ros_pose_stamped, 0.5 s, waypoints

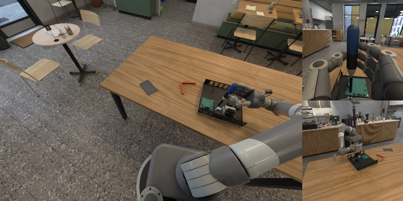R 535 -218 219, 11 99 8, 99 -11 -1, 25, tips 0 -26 175, 30 22 178, 0 22 178, -30 22 177. Base. Head 12 56. Camera 10 171 783, 55 12 -83, 21 -98 0
pose: {position: {x: 0.5353, y: -0.2178, z: 0.2193}, orientation: {x: -0.508, y: -0.452, z: -0.545, w: 0.491}}
gripper: {position: 0.0254}
thumb: {thumb_x: 0.0000, thumb_y: -0.0264, thumb_z: 0.1752}
index: {index_x: 0.0303, index_y: 0.0220, index_z: 0.1775}
middle: {middle_x: 0.0000, middle_y: 0.0223, middle_z: 0.1776}
ring: {ring_x: -0.0303, ring_y: 0.0224, ring_z: 0.1775}
base: {forward: 0.0000, left: 0.0000, turn_left: 0.000}
head: {pan: 0.209, tilt: 0.977}

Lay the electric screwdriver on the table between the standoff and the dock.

pose: {position: {x: 0.5223, y: -0.2846, z: 0.2424}, orientation: {x: -0.570, y: -0.578, z: -0.455, w: 0.365}}
gripper: {position: 0.0106}
thumb: {thumb_x: 0.0000, thumb_y: -0.0026, thumb_z: 0.1654}
index: {index_x: 0.0303, index_y: 0.0111, index_z: 0.1744}
middle: {middle_x: 0.0000, middle_y: 0.0084, middle_z: 0.1719}
ring: {ring_x: -0.0303, ring_y: 0.0087, ring_z: 0.1726}
